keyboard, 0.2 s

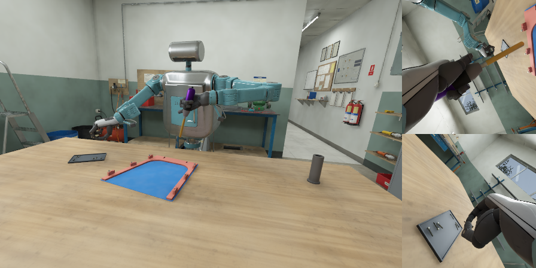R -503 266 869, -40 91 -12, -71 -39 -59, 0, tips 18 39 106, 19 52 108, 7 45 63. L -91 72 741, -73 25 -63, 68 16 -72, 0, tips 65 -96 79, 21 -29 74, 5 -27 62. Base. Camera 353, 1 24 97, 100 -4 0

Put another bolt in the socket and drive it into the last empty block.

R> d9 r2 w2 i1 q6 j6 L> a8 w4 e1
